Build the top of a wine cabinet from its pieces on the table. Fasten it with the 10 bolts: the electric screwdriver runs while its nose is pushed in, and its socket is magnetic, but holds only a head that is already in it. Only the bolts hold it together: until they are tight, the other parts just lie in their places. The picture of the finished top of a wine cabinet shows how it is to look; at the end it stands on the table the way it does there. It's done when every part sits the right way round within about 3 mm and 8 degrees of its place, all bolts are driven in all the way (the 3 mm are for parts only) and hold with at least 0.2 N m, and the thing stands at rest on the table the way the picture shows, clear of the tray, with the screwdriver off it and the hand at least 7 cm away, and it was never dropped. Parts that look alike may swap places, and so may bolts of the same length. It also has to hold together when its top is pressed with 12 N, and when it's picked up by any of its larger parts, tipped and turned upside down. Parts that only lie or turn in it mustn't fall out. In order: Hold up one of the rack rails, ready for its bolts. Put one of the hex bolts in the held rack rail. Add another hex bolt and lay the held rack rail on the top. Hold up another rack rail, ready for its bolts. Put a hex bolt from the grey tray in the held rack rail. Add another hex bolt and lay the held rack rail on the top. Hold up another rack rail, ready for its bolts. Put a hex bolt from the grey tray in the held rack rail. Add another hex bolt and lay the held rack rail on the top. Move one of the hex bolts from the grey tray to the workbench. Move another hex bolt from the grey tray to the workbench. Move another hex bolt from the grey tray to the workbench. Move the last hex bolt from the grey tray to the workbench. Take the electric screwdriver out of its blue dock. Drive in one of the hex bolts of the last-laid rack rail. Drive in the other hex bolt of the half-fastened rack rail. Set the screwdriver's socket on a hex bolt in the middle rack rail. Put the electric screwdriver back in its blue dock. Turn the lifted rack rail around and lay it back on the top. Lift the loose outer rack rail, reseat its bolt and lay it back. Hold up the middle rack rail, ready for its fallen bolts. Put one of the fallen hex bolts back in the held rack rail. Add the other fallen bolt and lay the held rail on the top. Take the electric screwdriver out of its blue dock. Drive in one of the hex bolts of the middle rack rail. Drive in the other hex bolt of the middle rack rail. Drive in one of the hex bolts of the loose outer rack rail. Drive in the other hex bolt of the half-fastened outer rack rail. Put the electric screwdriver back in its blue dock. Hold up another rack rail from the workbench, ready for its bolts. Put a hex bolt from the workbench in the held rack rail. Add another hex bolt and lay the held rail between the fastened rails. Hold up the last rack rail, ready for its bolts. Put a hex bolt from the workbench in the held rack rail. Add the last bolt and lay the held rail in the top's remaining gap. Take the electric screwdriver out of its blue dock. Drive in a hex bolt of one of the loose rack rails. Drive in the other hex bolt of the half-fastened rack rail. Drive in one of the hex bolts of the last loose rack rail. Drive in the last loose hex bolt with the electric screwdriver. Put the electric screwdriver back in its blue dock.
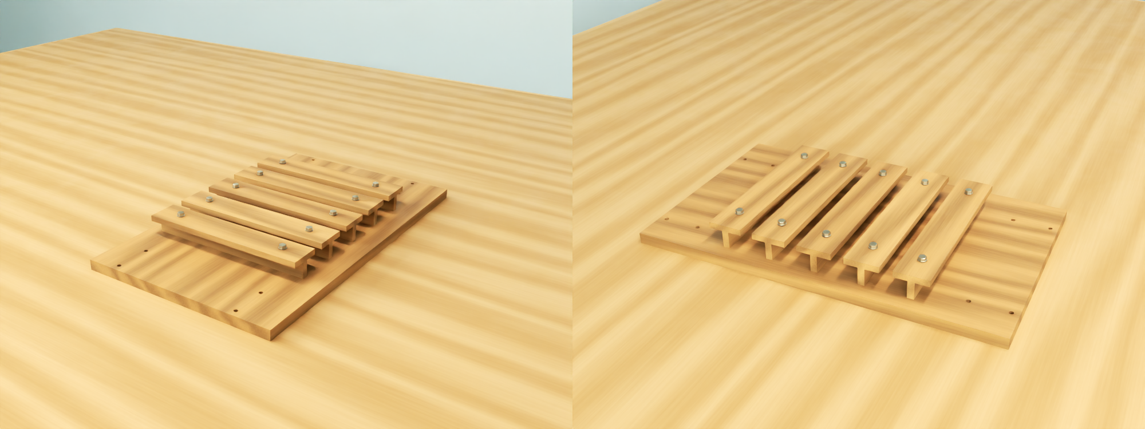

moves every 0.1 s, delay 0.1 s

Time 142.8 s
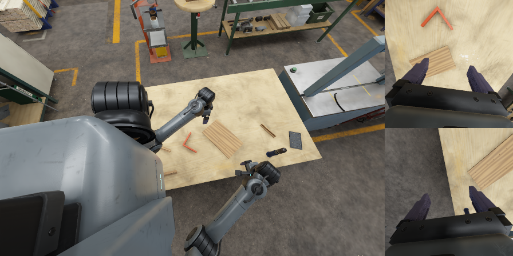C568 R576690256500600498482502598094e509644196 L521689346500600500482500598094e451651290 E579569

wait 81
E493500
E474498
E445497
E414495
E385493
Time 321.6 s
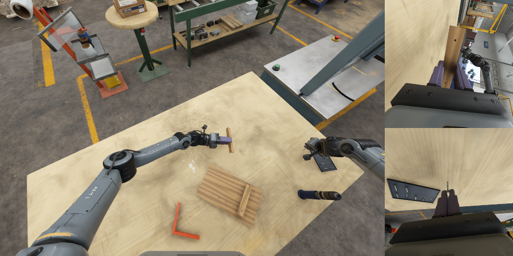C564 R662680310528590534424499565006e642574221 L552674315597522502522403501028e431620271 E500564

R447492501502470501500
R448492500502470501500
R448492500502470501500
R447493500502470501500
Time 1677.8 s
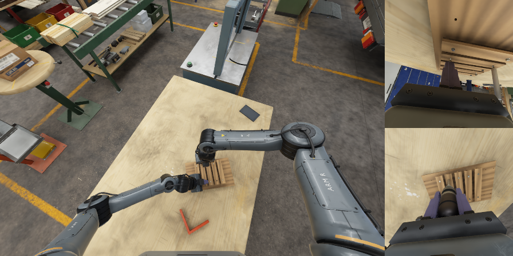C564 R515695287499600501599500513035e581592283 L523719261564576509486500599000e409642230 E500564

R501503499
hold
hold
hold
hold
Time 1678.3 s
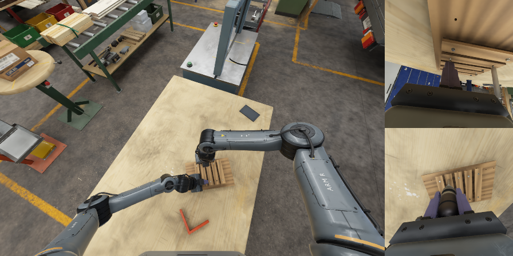C564 R515695287499600501599500513035e581592283 L523719261564576509486500599000e409642230 E500564

R501503499
R501505499
R501505499
R501505499
hold
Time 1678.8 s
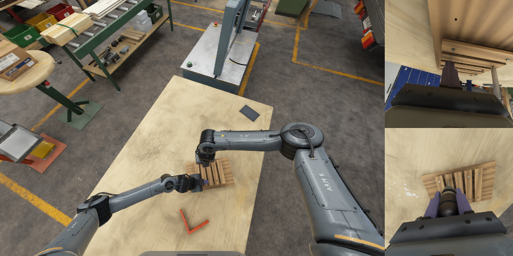C564 R515696287500600501599500513035e581592283 L523719261564576509486500599000e409642230 E500564

R500505499
R500505499
R500505499 L498506498
hold
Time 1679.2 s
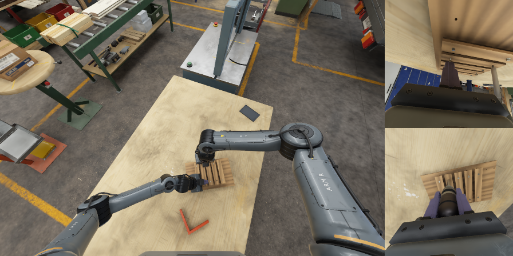C564 R515696287500600500599500513035e580592283 L523719261564576509486500599000e409642230 E500564

R501505499
hold
hold
hold
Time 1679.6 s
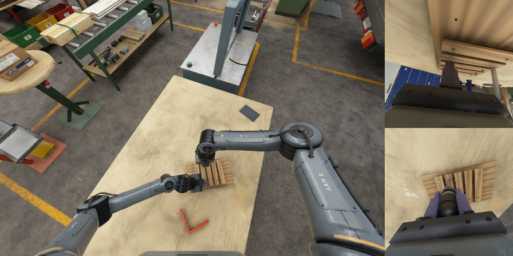C564 R515696287500600500599500513035e580592283 L523719261564576509486500599000e409642230 E500564

R500505499
hold
R500505499
hold
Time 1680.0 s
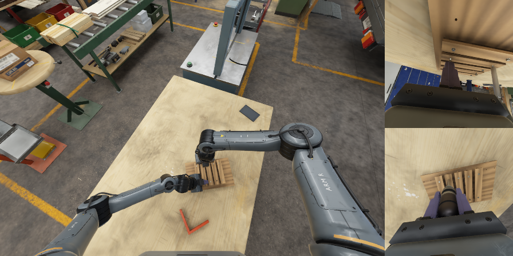C564 R515696287500600500599500513035e580593283 L523719261564576509486500599000e409642230 E500564

R501506499
hold
hold
R500505499
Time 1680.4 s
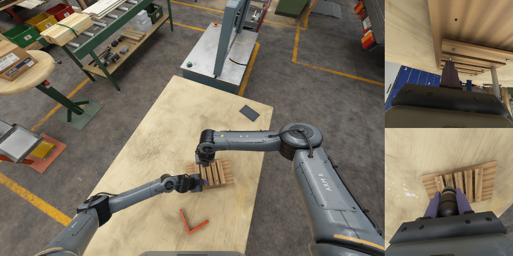C564 R515697287500600500599500513035e580593283 L523719261564576509486500599000e409642230 E500564

hold
hold
R501505499
hold
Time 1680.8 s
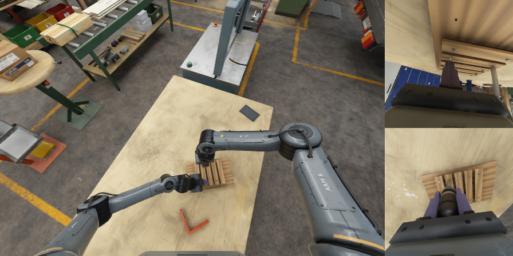C564 R515697287500600500599500513035e580593283 L523719261564576509486500599000e409642230 E500564

R500505499
R500505499
hold
hold
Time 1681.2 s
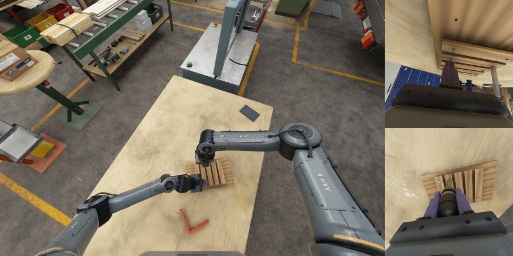C564 R515697287500600500599500513035e580593283 L523719261564576509486500599000e409642230 E500564

R501506499
hold
R500505499
hold
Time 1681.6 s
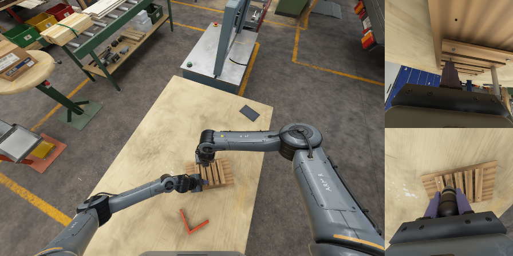C564 R515697287500600500599500513035e580593283 L523719261564576509486500599000e409642230 E500564

hold
hold
hold
R501505499
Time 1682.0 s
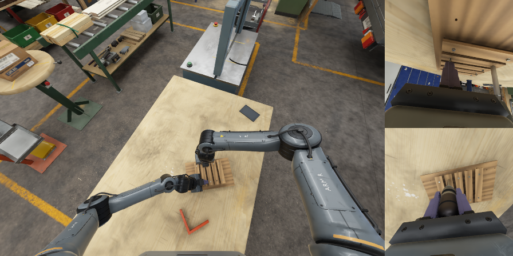C564 R515697287500600501599500513035e580593283 L523719261564576509486500599000e409642230 E500564

hold
hold
R500505499
hold
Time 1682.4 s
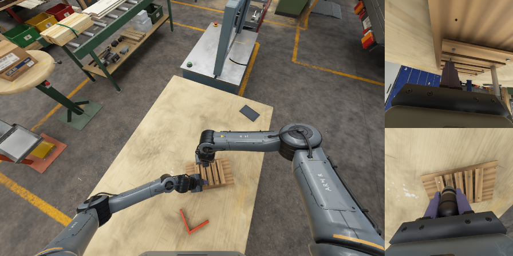C564 R515697287500600501599500513035e580593283 L523719261564576509486500599000e409642230 E500564

hold
hold
R500505499
hold
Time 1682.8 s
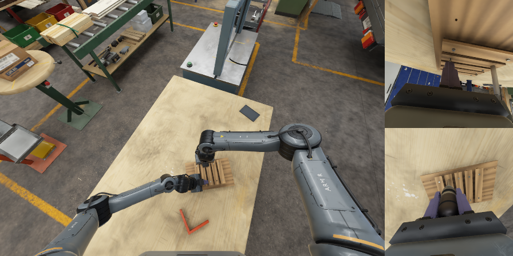C564 R515698287500600501599500514035e580593283 L523719261564576509486500599000e409642230 E500564

hold
hold
hold
R500506499
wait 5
